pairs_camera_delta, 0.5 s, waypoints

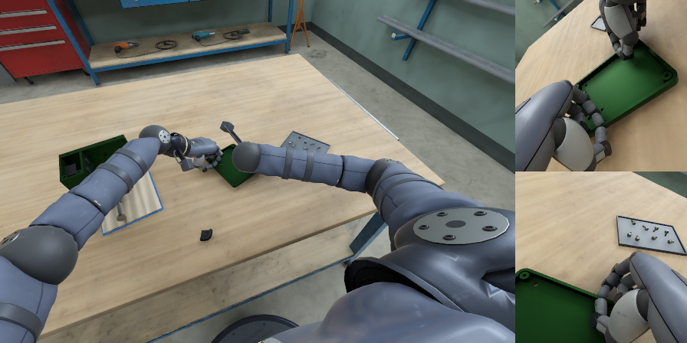R -9 -25 747, -28 37 89, 75 -49 44, 0, tips 18 38 105, 19 52 108, 6 45 63, -10 43 56, -22 42 51. L -145 -14 737, 8 58 81, -74 58 -35, 0, tips 17 -39 106, 19 -53 108, 6 -45 63, -10 -42 56, -22 -42 51. Base. Head -30 50. Camera 555, 0 -64 -77

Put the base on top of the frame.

R: position x=+1 y=-13 z=-15 rotation rx=+0.1 ry=+0.0 rz=+0.0 thumb thumb_x=+1 thumb_y=+12 thumb_z=-7 index index_x=+3 index_y=-13 index_z=-10 middle middle_x=+0 middle_y=+0 middle_z=+0 ring ring_x=+0 ring_y=+0 ring_z=+0 little little_x=+0 little_y=+0 little_z=+0 | L: position x=-1 y=-14 z=-16 rotation rx=+0.2 ry=-0.1 rz=-0.1 grip=+1 thumb thumb_x=+2 thumb_y=-13 thumb_z=-9 index index_x=+3 index_y=+13 index_z=-9 middle middle_x=+0 middle_y=+0 middle_z=+0 ring ring_x=+0 ring_y=-2 ring_z=-1 little little_x=+0 little_y=+0 little_z=+0 | base forward=+0 left=+0 turn_left=+0.0 | head pan=+0.1 tilt=+0.0
